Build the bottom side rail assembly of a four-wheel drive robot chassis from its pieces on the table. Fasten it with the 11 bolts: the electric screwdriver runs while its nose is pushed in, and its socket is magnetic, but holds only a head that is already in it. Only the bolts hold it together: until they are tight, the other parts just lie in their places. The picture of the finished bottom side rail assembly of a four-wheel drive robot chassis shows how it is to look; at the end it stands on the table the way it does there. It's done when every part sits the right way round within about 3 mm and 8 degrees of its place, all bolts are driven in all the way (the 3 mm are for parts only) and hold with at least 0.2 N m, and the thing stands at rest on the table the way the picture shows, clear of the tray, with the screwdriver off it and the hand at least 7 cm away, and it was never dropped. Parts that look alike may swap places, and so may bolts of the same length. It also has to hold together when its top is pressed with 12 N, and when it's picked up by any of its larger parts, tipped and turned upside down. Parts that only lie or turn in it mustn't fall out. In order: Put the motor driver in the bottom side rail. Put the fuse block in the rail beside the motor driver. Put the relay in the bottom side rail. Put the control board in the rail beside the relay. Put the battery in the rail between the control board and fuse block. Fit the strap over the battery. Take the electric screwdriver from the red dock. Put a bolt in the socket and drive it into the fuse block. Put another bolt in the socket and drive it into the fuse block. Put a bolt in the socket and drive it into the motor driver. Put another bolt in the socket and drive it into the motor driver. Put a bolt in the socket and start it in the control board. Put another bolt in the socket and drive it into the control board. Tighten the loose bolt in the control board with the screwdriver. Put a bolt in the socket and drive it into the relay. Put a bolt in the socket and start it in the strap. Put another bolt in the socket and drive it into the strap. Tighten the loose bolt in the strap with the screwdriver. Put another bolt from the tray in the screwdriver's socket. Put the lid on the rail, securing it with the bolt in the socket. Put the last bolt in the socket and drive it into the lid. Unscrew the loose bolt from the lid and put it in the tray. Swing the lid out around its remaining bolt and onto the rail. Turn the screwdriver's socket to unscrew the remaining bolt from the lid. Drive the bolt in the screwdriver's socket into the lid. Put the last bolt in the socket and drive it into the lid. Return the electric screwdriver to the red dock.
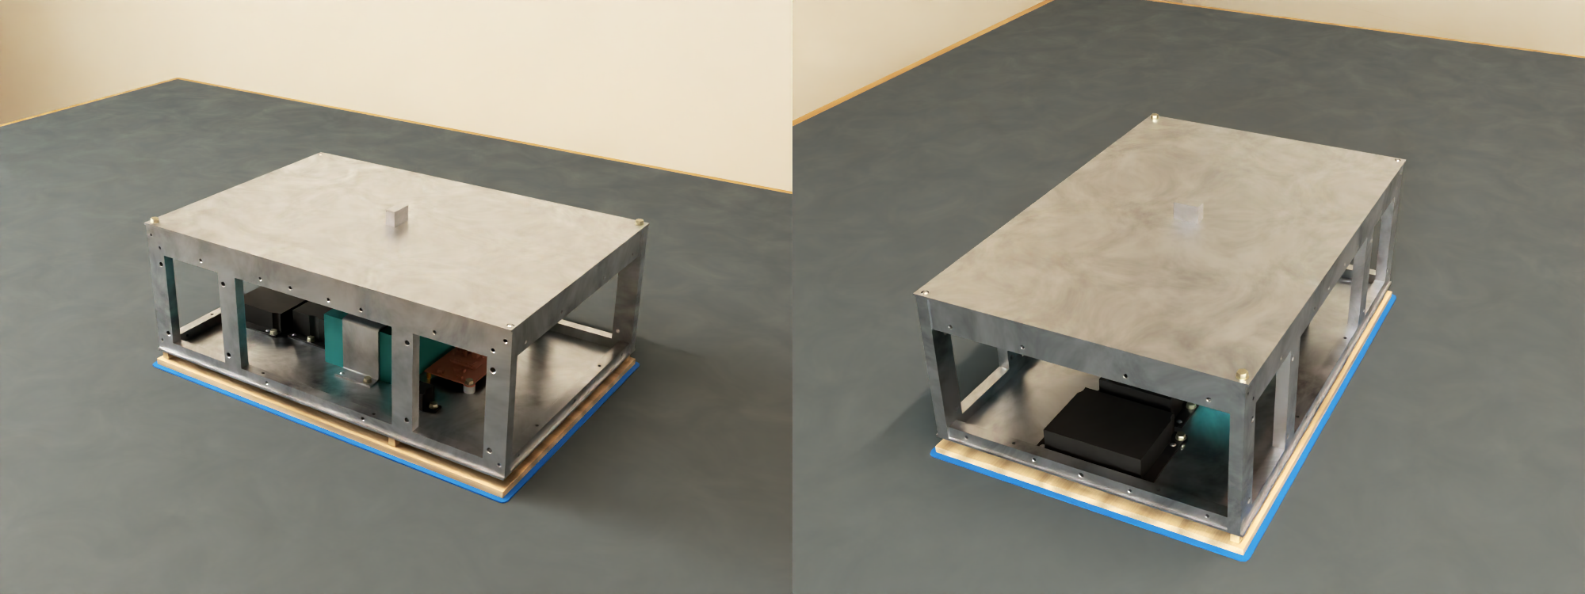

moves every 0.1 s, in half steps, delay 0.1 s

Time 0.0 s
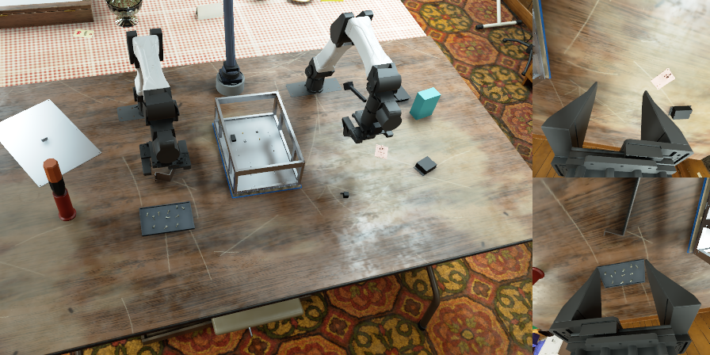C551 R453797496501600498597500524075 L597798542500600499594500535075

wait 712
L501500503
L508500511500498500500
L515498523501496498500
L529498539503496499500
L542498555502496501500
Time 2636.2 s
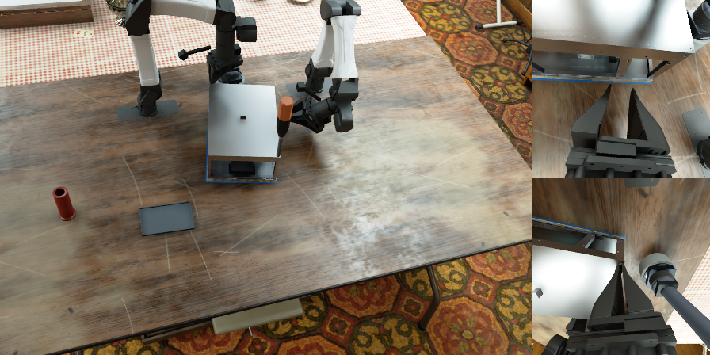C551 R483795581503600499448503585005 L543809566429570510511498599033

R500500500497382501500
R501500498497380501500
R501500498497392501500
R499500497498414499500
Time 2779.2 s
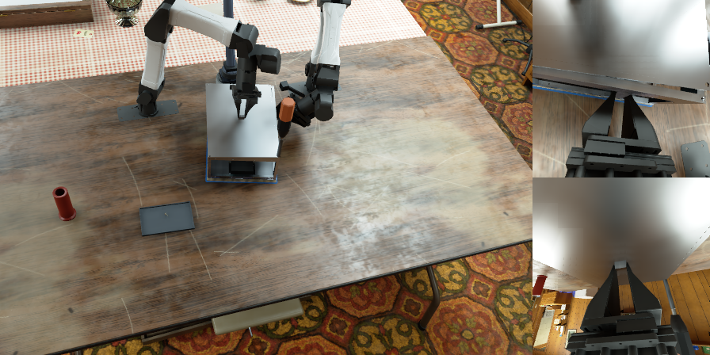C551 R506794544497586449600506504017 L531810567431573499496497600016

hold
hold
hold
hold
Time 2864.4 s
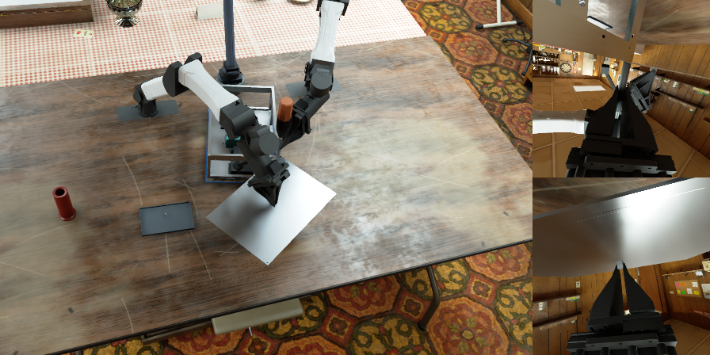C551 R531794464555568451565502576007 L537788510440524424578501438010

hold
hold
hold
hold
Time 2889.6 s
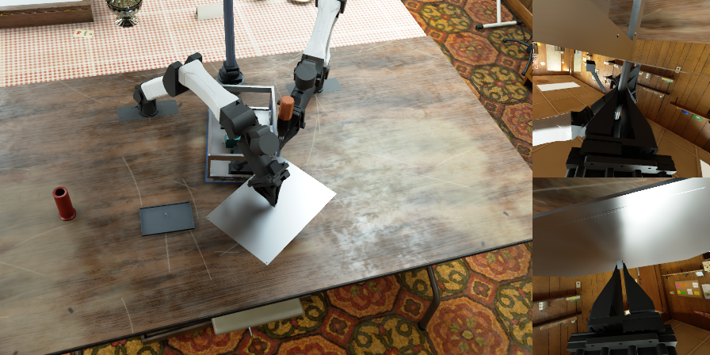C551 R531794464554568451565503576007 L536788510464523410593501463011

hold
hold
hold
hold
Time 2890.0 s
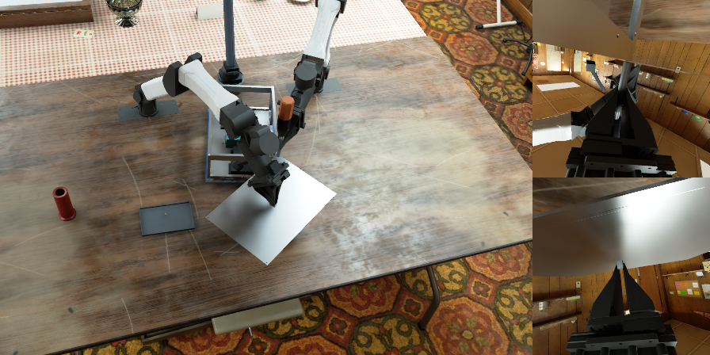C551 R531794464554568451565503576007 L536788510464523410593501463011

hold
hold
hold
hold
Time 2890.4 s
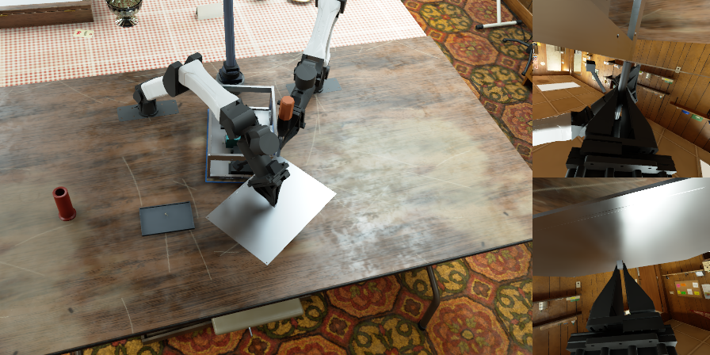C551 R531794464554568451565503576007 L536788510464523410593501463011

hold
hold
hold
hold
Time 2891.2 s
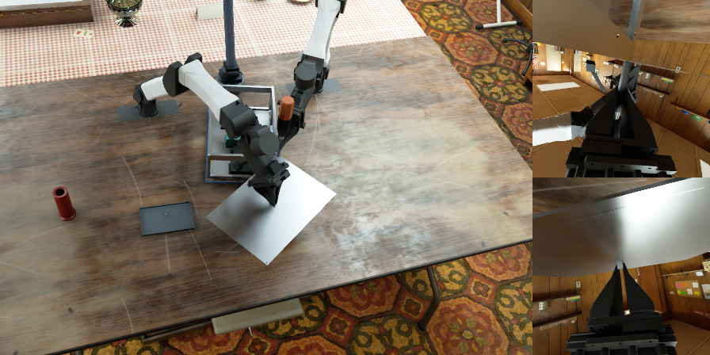C551 R531794464554568451565503576007 L536788510464523410593501463011

hold
hold
hold
hold
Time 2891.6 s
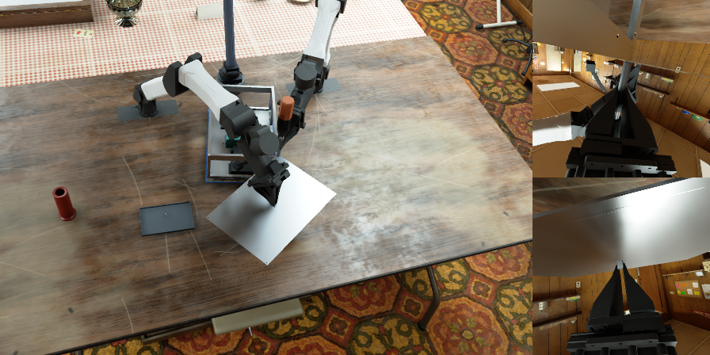C551 R531794464554568451565503576007 L536788510464523410593501463011

hold
hold
hold
hold
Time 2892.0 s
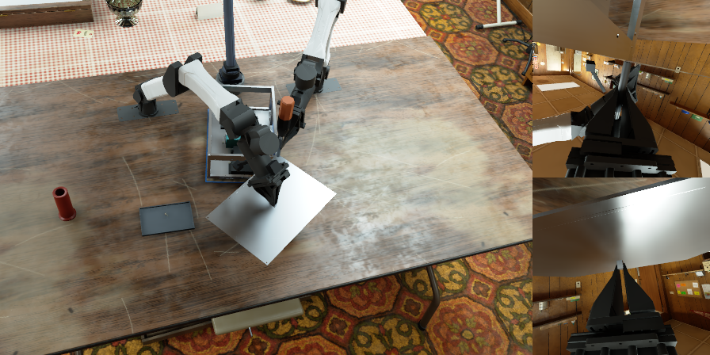C551 R531794464554568451565503576007 L536788510464523410593501463011

hold
hold
hold
hold
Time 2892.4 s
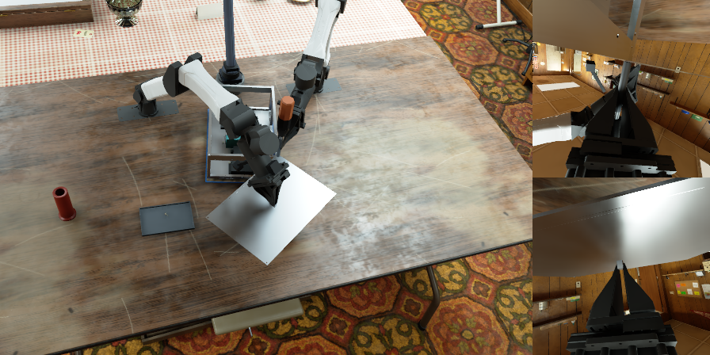C551 R531794464554568451565503576007 L536788510464523410593501463011

hold
hold
hold
hold
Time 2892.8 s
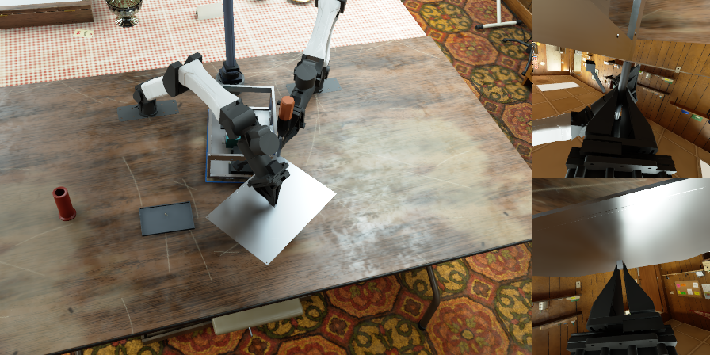C551 R531794464554568451565503576007 L536788510464523410593501463011

hold
hold
hold
hold
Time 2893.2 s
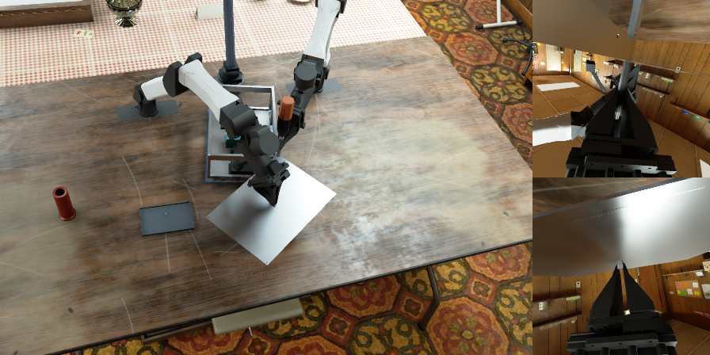C551 R531794464554568451565503576007 L536788510464523410593501463011

hold
hold
hold
hold
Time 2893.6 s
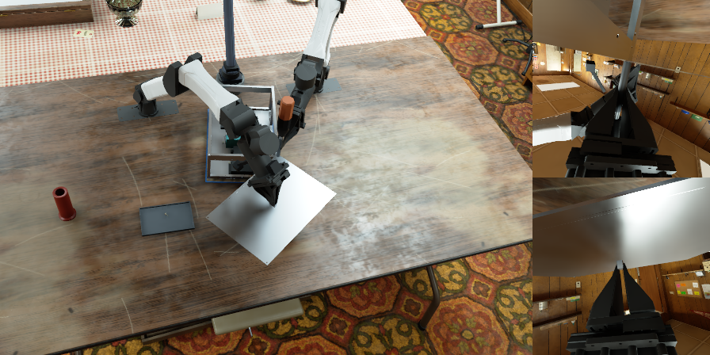C551 R531794464554568451565503576007 L536788510464523410593501463011

hold
hold
hold
hold
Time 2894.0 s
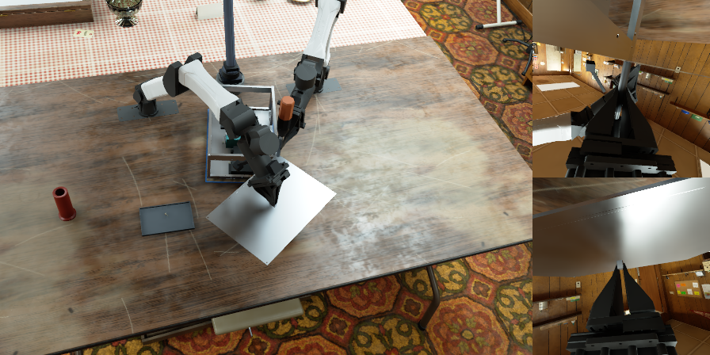C551 R531794464554568451565503576007 L536788510464523410593501463011

L499500502502500501514
L499500502502500501507
hold
hold
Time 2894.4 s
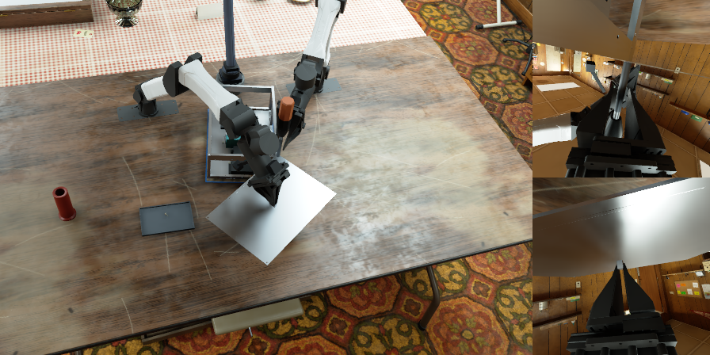C551 R531794464554568451565503576007 L536788510464523410593501463025

hold
hold
L499498502499502502500
L499498502500508500500
L497500501500516500500
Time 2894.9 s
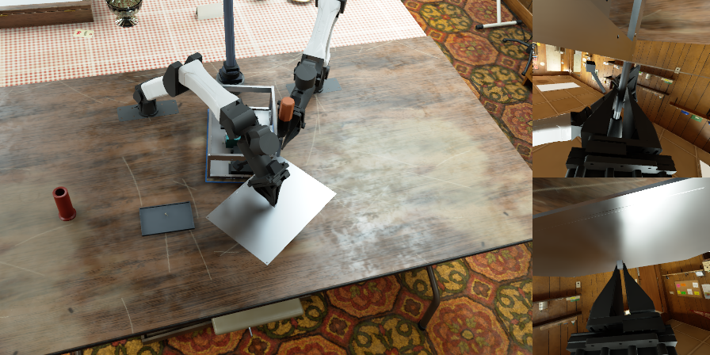C551 R531794464554568451565503576007 L536788510464523410593501463018

L498500499499524497500
L498502499499530497500
L498502499499532497500
L498502499499532497500
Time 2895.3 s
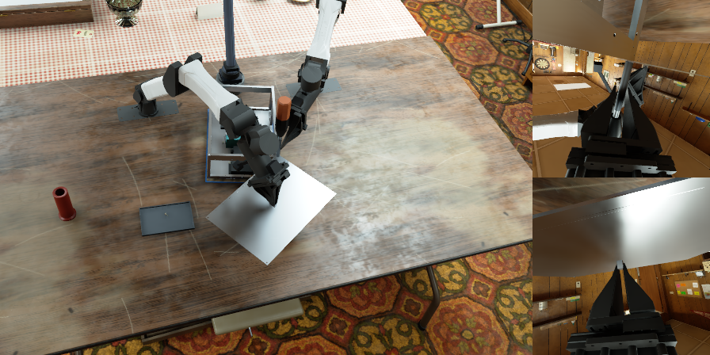C551 R531794464554568451565503576007 L536788510451523416587501450018

L499504497501534498500
L500504500501532498500
L500504500501526498500
L500502500499518497500
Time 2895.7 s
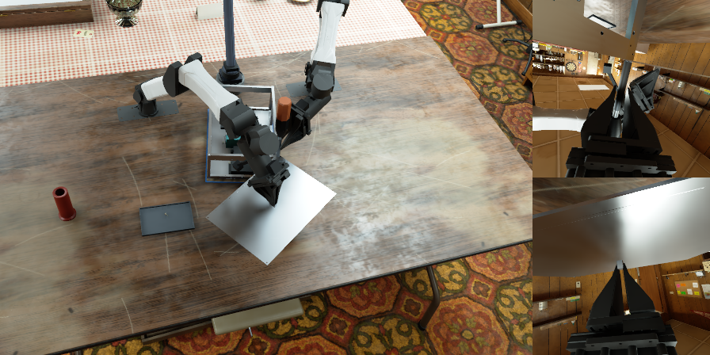C551 R531794464554568451565503576007 L536788509434523428574501433018

hold
hold
hold
L500502500502500501483
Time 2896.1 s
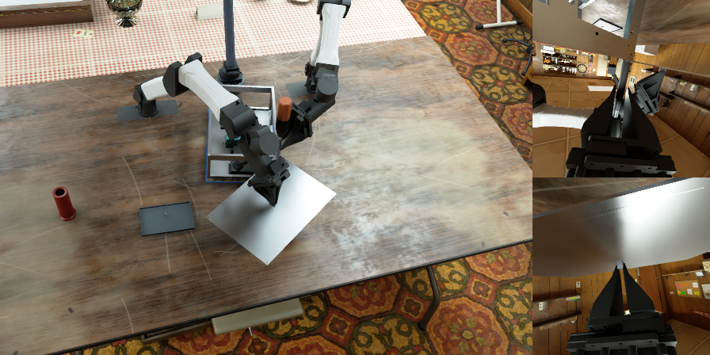C551 R531794464554568451565503576007 L537788509429523433569500427018

hold
hold
hold
hold
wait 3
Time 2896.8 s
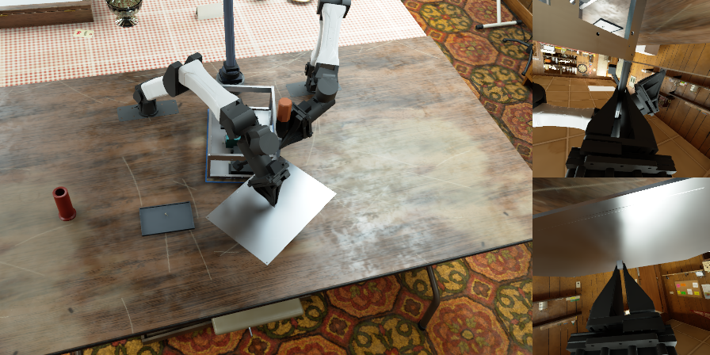C551 R531794464554568451565503576007 L537788509429523433568500427011

hold
hold
hold
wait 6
R501482489494506495500
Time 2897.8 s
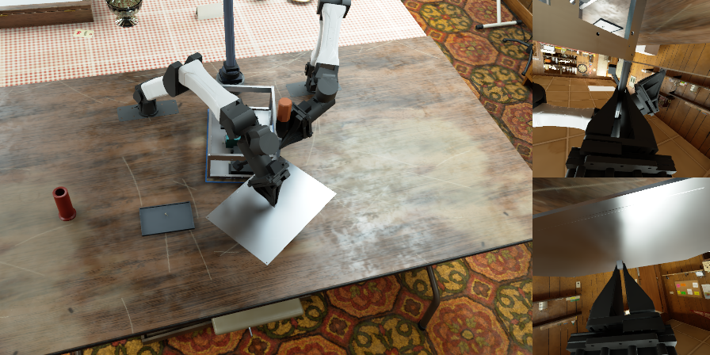C551 R531794464554568451565503576007 L537788509429523433568500427011

R492480489494510495500
R487482491494514495500
R486482493492516494500
R485482495494518495500
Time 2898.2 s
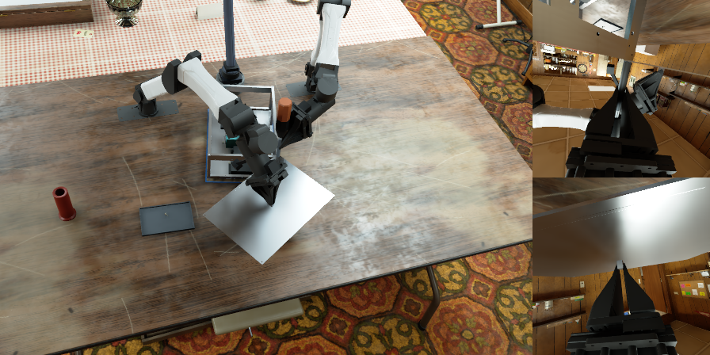C551 R529794464552569449568503573007 L537788509429523433568500427011

R481484493494518495500
R483484494495516493500
R483484498494516495500
R483484498494516495500
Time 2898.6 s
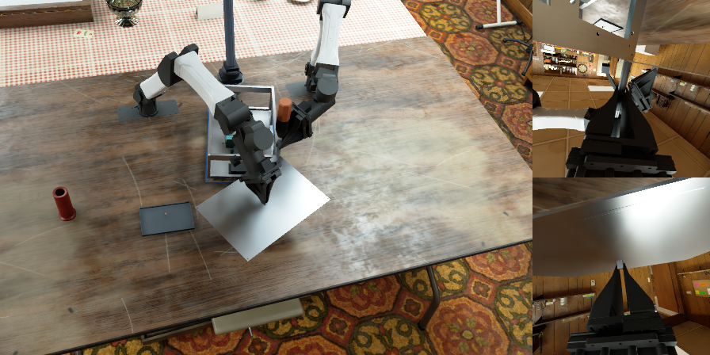C551 R524794465546568444575503566007 L537788509429523433568500427011

R481484497494518495500
R485484499494516495500
R481484497494516495500
R483484498494516495500
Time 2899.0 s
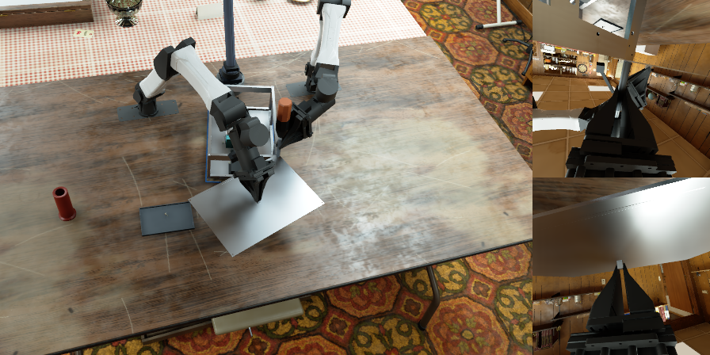C551 R519794466540569439582503557007 L537788509429523433568500427011

R485484499494516495500
R483484498494516495500
R483484498492516494500
R485484499491516495500
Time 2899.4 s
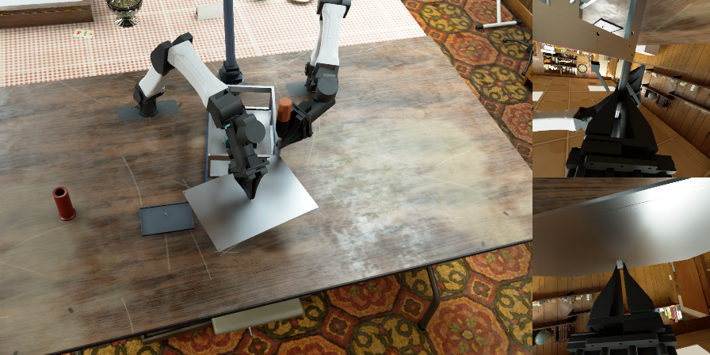C551 R515795468533569436588503548007 L537788509429523433568500427011

R487484500493516496500
R486484502493518496500
R486484502493518496500
R485484504493518496500
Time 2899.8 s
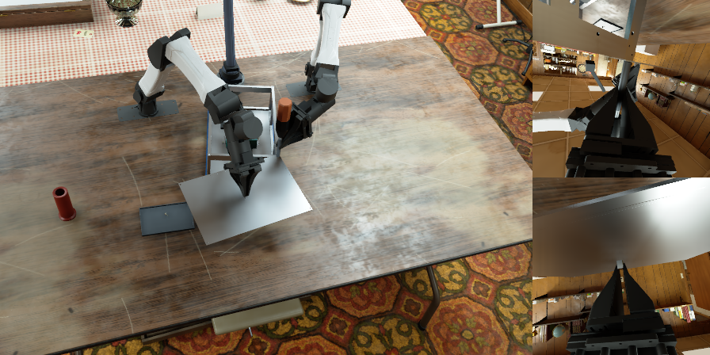C551 R511794470527569432592503539007 L537788509429523433568500427011

R487486504494518495500
R487488504494518495500
R487486504494518495500
R486486506493518496500
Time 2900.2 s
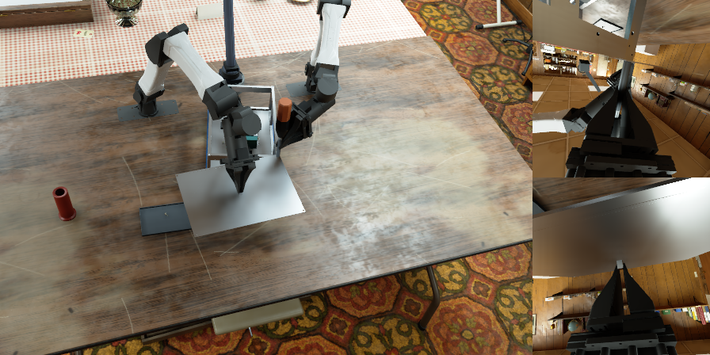C551 R507794473520569430595503530007 L537788509429523433568500427010

R486486506493516496500
R492488503494512495500
R499488497494508495500
hold
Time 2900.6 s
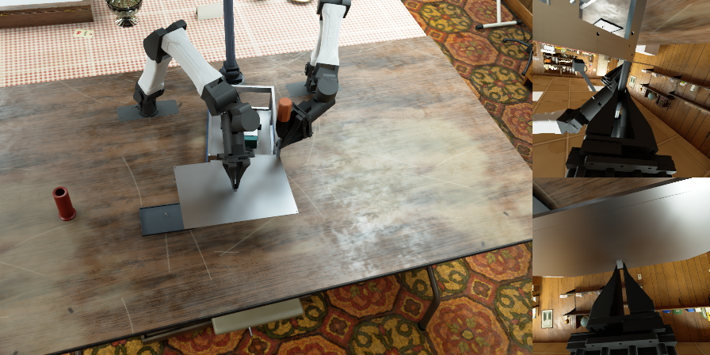C551 R504794476513568428598503521007 L537788509429523434568500427011

hold
hold
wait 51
R505482489
hold
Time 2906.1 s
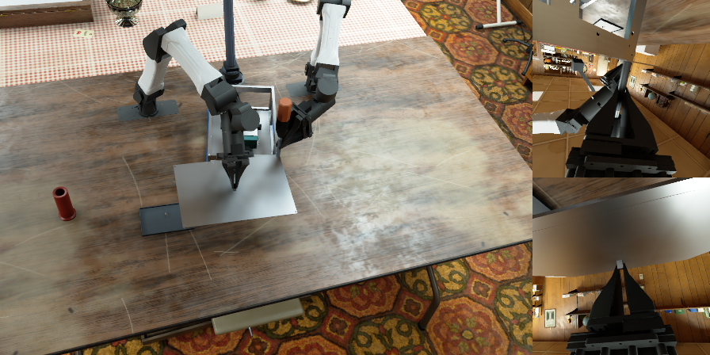C551 R503794476512568428598503520007 L537788509429523434568500427011

hold
R507482490
hold
hold
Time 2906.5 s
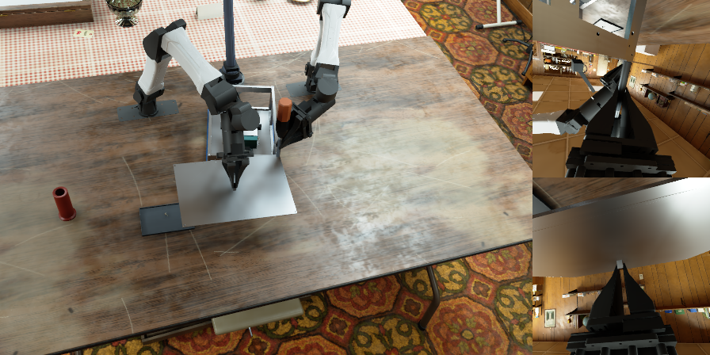C551 R503794476512568428598503520007 L537788509429523434568500427010

hold
hold
hold
hold
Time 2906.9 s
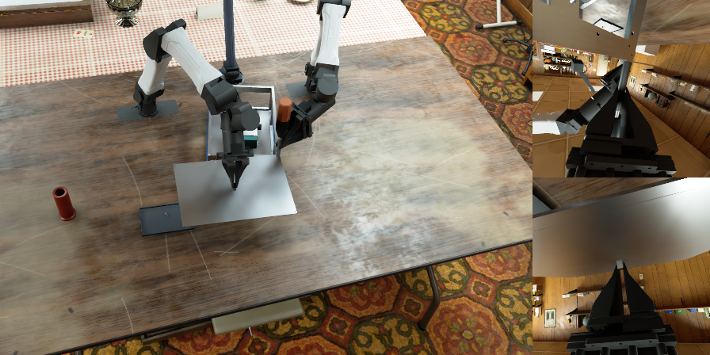C551 R503794476512568428598503520007 L537788509429523434568500427011

R504484493494504495500
R496484500494510495500
R491486504493514496500
R489486508493518496500
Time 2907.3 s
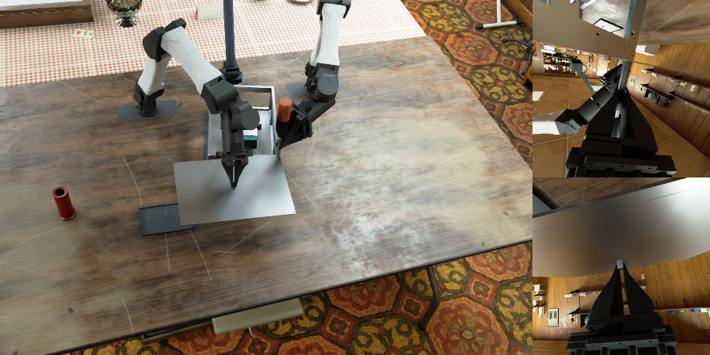C551 R502794477510568428599503517007 L537788509429523434568500427010

R488486510493518496500
R487488509494518495500
R487488509496518496500
R486490511495518497500
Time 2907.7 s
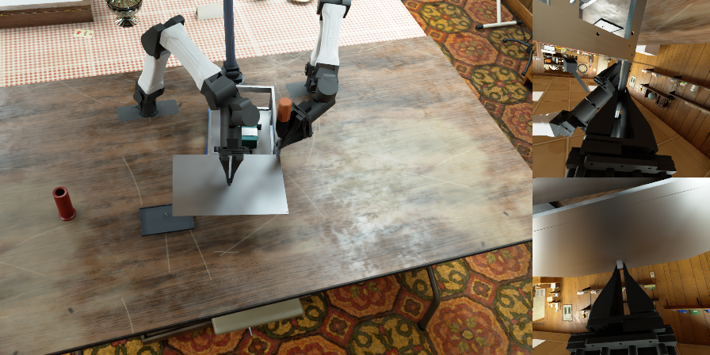C551 R499794481503568427600503507007 L537788509429523434568500427011

R487488512493518496500
R487488513493518496500
R487488513495518497500
R489490512495518497500
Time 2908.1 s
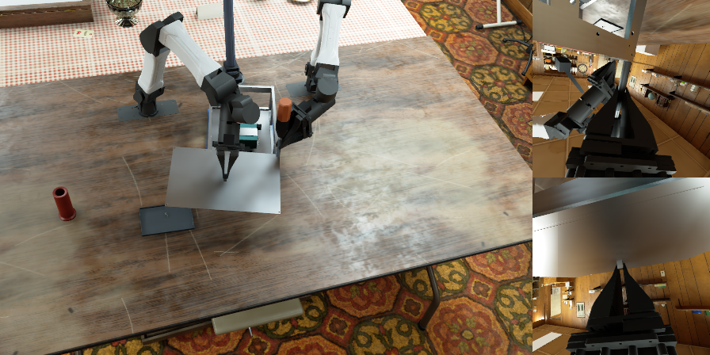C551 R496794485495568427600503496007 L537788509429523434568500427011

R490490511495516497500
R489490512492516498500
R490490515494518499500
R488490514494518499500
